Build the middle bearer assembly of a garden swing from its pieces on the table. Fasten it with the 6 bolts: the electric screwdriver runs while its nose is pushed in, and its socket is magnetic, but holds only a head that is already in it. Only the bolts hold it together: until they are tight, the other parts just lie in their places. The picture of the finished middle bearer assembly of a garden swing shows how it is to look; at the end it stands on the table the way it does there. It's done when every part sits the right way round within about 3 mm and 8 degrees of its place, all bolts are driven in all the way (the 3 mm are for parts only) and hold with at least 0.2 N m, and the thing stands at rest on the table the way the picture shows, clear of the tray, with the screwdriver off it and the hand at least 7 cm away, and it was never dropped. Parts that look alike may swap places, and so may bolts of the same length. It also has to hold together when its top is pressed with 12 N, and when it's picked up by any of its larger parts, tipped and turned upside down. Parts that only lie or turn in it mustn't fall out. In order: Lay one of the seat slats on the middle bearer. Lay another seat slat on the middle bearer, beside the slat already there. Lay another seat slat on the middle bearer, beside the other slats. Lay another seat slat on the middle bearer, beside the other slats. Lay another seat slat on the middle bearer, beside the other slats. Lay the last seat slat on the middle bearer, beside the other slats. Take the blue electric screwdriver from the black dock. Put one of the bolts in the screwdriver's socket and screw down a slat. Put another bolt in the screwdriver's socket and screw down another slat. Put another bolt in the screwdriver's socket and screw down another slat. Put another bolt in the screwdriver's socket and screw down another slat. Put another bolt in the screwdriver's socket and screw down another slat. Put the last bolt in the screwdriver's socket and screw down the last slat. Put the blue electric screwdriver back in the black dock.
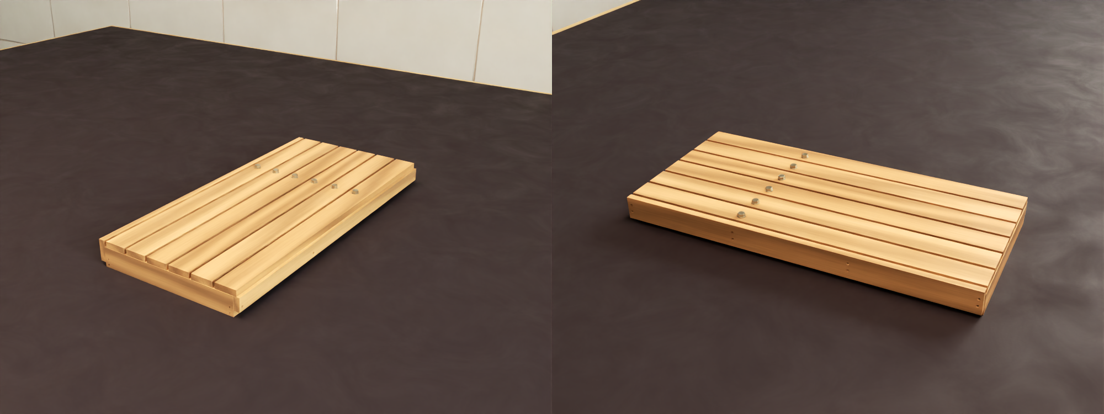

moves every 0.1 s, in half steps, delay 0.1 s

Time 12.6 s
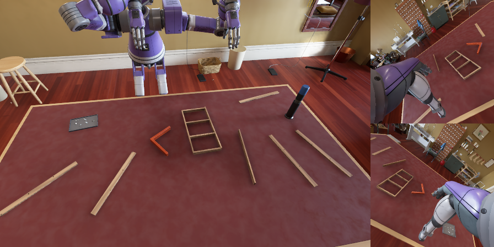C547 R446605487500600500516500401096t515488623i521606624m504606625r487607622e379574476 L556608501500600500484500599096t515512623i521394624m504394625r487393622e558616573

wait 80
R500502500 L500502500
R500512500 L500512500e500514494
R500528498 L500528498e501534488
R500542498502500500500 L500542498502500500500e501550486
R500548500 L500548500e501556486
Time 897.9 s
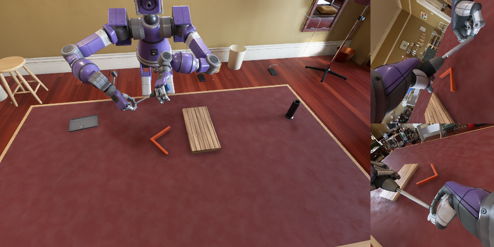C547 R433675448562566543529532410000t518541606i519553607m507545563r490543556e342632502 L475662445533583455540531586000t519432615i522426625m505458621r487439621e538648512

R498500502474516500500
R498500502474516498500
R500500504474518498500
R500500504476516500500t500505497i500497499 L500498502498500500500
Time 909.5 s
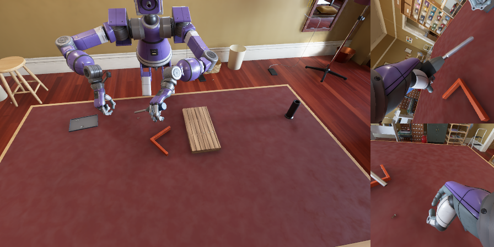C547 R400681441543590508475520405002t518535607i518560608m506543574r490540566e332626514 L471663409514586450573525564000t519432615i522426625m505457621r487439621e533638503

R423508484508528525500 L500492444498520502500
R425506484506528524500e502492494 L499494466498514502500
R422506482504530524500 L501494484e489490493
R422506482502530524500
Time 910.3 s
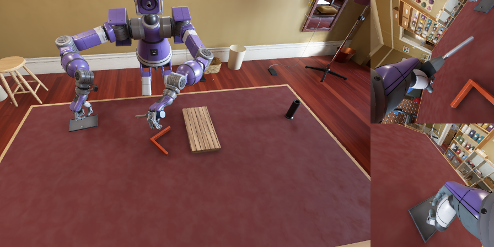C547 R364687433511599503431509428002t518535607i518560608m506543574r490540566e333625512 L470662398507585448581526553000t519432615i522426625m505457621r487439621e525633498

R462524495497520516500
R476514496499514510500
R488506497
hold
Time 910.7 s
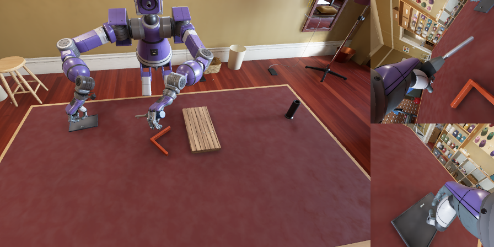C547 R356691431501600501422501438002t518535607i518560608m506543574r490540566e335627510 L470662398507585448581526553000t519432615i522426625m505457621r487439621e525633498

hold
Li499511499
hold
hold
hold
hold
hold
hold
hold
Lt503476482
hold
Lt503476481
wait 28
L504498502
L516494503
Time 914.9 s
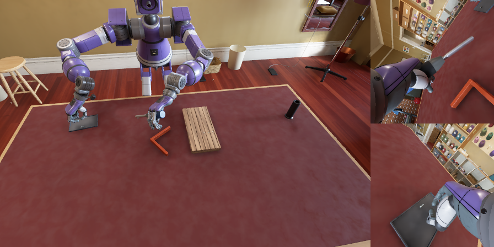C547 R356691431500600501422501438002t518535607i518560608m506543574r490540566e335627510 L470662398507585448581526553000t519433615i521426625m505458621r487439621e525633498

L533490506
L549484508
L559480512
L551482508500498502500m500505498
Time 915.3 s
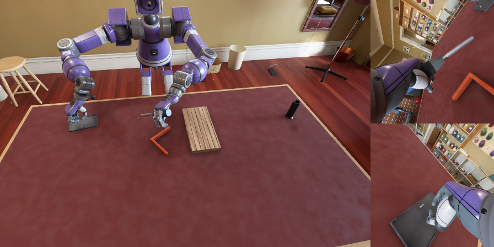C547 R356691431500600501422501438002t518535607i518560608m506543574r490540566e335627510 L479660399507585448581526553000t519433615i521426625m505458621r487439621e530632500

R500496502 L533490506
R500482502 L514496503
R506468502500504500500 Lm500506496
R522464500500516500500
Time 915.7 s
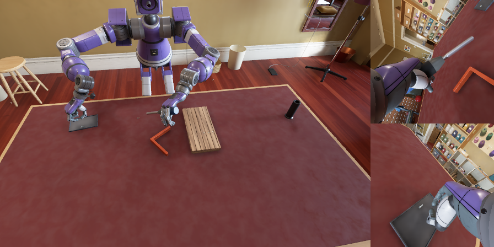C547 R356689432500600501422501438002t518535607i518560608m506543574r490540566e335627510 L485658400507585447580527554000t519433615i521426625m505457622r487439621e535632503

R536464499500528502500 Lm500506497
R546470499500536502500 Li500511498m500505498
R550476496500538500500
R550480496500538500500
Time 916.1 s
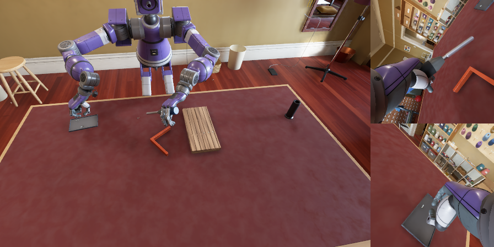C547 R365682432500600500410500457002t518535607i518560608m506543574r490540566e340627504 L485658400507585448580526554000t519433615i521426625m505457621r487439621e535632503

R548480496502538500500e548500450 Li500510499
R552478496502538500500 Lm500506497e502494500
R552476496500536502500e555482454
R552476496500538500500e555464456
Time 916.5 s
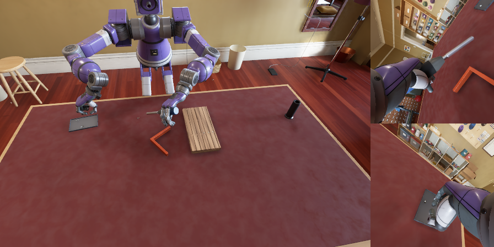C547 R376677431501600501401501484002t518535607i518560608m506543574r490540566e350627493 L485658400507585447580527554000t519432615i522426625m505457621r487439621e535632503

R550480496500538500500e555452458 Lt502477482
R548480494500538500500e557448462
R546480495500538500500e560454467
R546480497500538500500e560458471
